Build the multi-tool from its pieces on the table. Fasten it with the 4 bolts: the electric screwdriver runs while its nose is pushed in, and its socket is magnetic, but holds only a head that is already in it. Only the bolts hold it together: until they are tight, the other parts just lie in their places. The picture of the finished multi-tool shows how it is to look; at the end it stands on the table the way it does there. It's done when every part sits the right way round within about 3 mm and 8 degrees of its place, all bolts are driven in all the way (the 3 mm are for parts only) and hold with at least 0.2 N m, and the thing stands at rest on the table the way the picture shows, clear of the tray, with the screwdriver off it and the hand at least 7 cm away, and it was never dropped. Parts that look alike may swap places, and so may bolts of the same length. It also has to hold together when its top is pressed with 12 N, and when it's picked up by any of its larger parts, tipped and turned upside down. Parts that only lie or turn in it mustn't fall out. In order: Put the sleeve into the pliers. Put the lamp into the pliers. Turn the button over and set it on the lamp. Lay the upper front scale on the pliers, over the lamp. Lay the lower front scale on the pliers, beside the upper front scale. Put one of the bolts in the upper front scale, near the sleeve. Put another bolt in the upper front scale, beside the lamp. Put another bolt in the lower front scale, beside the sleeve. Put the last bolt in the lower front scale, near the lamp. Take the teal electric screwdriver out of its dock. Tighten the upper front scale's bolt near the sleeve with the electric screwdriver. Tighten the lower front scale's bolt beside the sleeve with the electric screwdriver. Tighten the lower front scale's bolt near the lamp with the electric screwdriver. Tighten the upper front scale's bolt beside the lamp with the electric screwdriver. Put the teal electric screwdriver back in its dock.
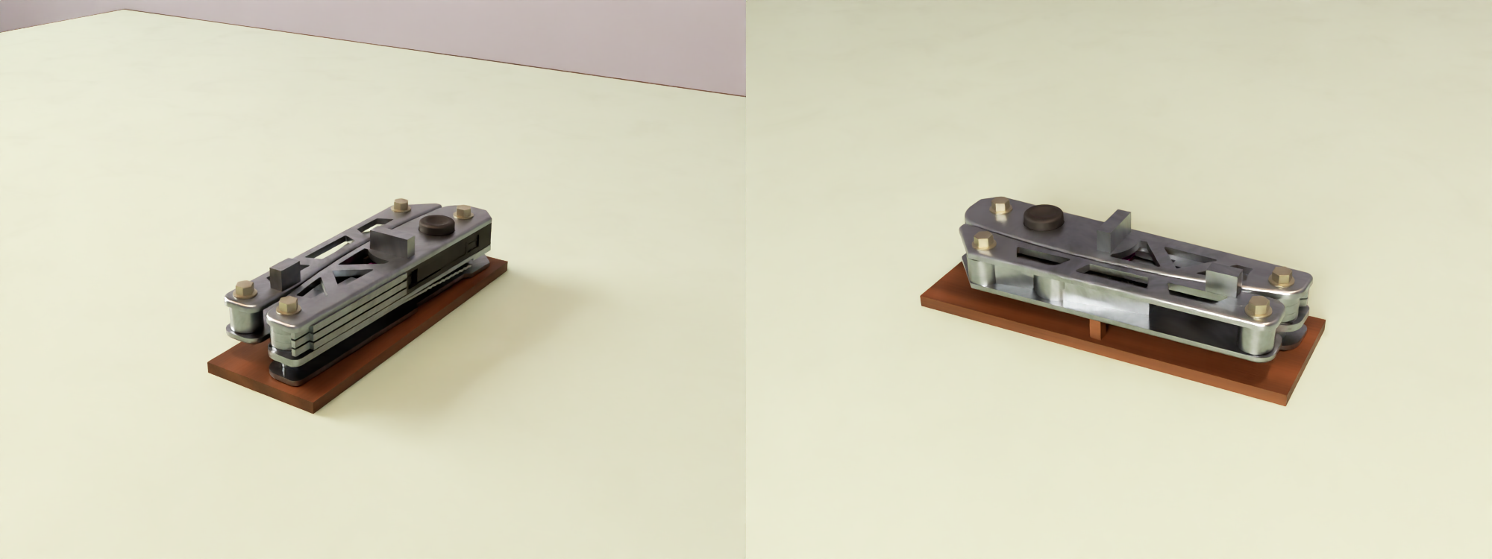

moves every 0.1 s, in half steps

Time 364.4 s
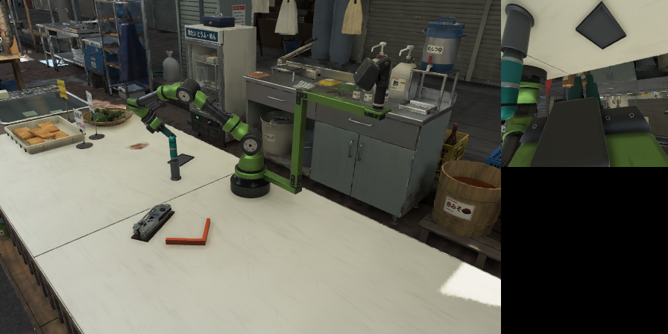C526 R413659645563575521457511590011e443592599

R498416473491468516500
R500420466489468517500
R499434458490470514500
R497452448490470512500
R498470432488468513500
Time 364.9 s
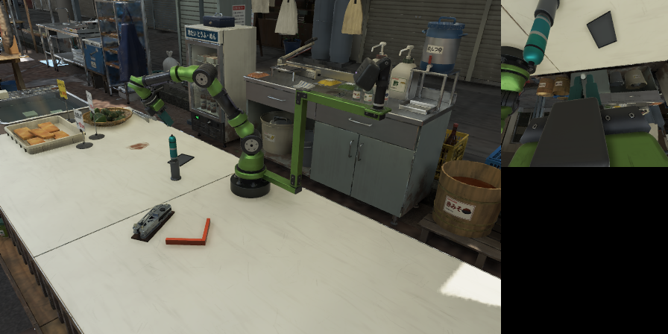C526 R413640634543585530430510571011e461576594

R497482420488468513500
R497492413487470511500
R498498409485470510500
R497502403484470508500
R497506401484468508500
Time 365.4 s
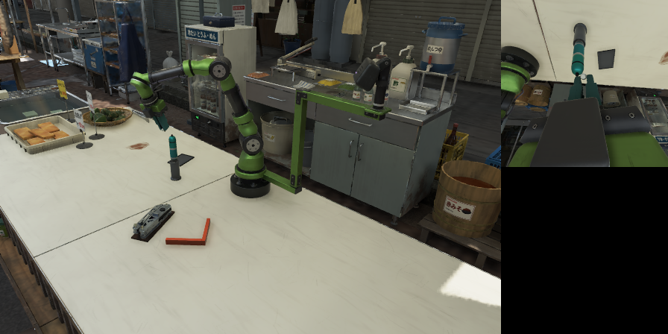C526 R412637610524593529411509545011e474570590

R499512400482468509500
R500518404482468509500
R499528413481470507500
R497538420482470504500
R501548423482468504500
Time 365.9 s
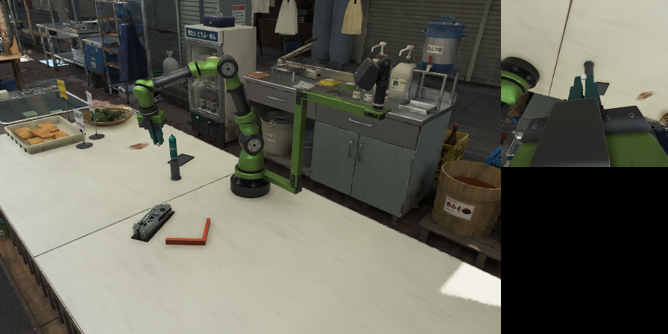C526 R412644584510598518401508515011e480568588

R503556422480468503500
R503560424479468501500
R503562424481468501500
R501560425481468501500
R500556427482470498500
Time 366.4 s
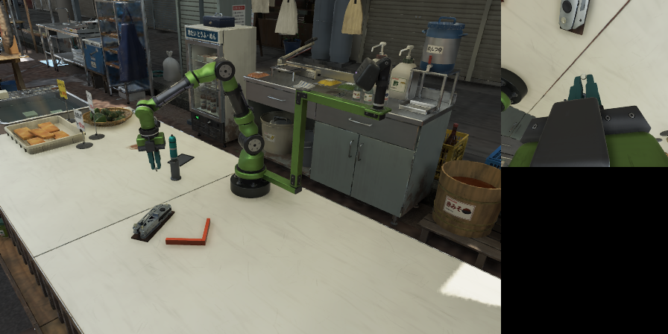C526 R413660562506600502402506483011e475570584

R502558426482470498500
R507562427482470498500
R508560437484474497500
R507552450488480496500
R505538468490486497500
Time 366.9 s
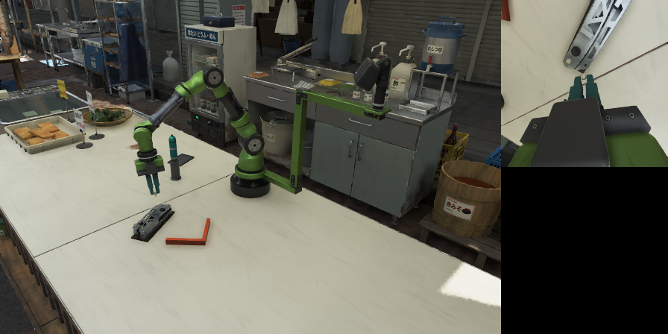C526 R414677544510599490410505457011e465575579

R503526484494492500500
R500518496
R502510499
hold
hold
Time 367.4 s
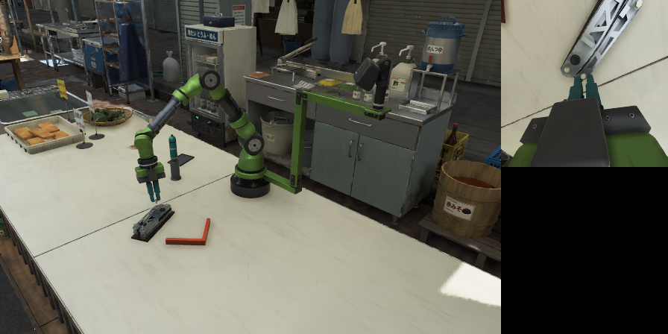C526 R415681542510599488411504454011e463577579

R498500501
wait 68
R500502500
R500506500
R503510501
R501512502
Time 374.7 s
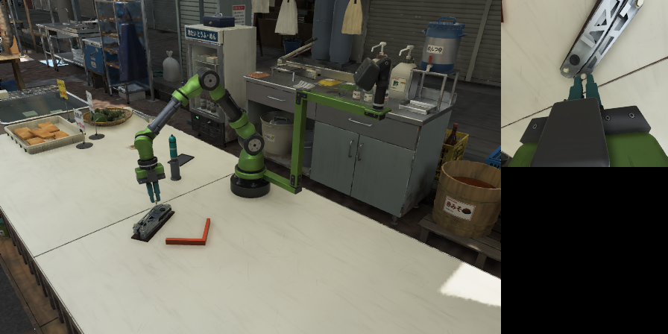C526 R415682542510599488411504454011e462577579

R501510502
R500508500
R500508500
R498506501
hold
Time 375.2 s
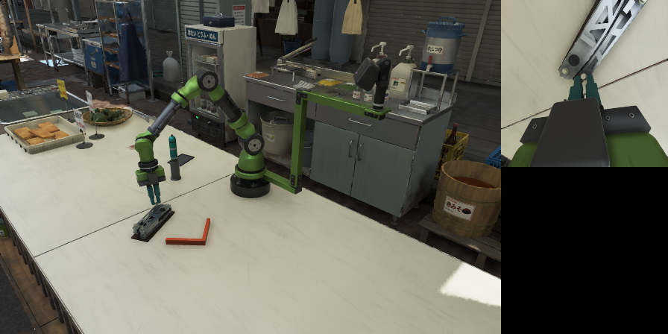C526 R415685543510599488411504454011e461578578

R499502498
R501502497
hold
R503500497
R501502497
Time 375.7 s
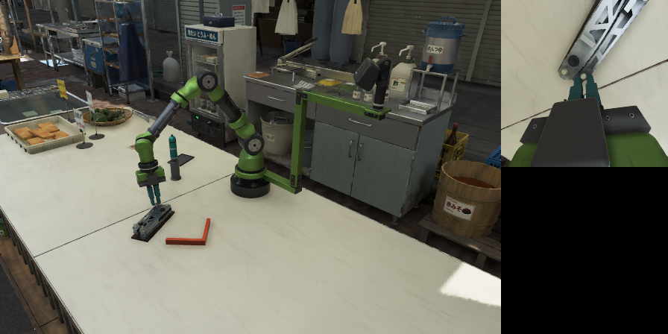C526 R415685542510599488411504454011e461578578

R500502500
R499502503499500498500
R499504503497500497500
hold
R500506500497500499500
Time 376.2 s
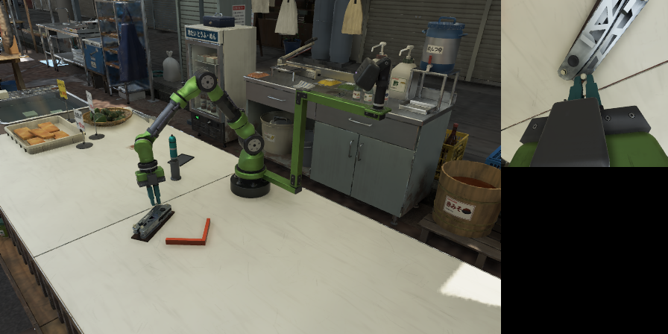C526 R415685542512598486411504454011e460578579

R500506500495500498500
R500506500492498497500
R500506500487500494500
R500508500484500491500
R501508502486500492500
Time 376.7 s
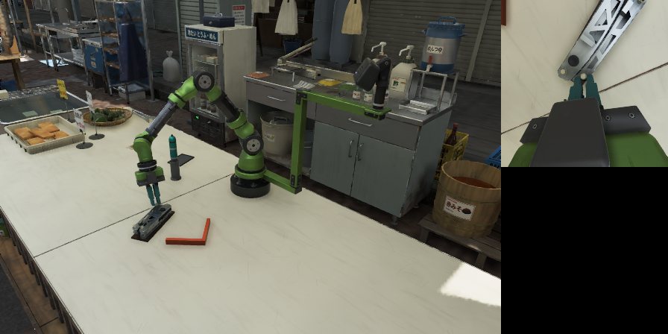C526 R415686542517596476412504454011e457580583

R501506502487500494500
hold
hold
hold
hold
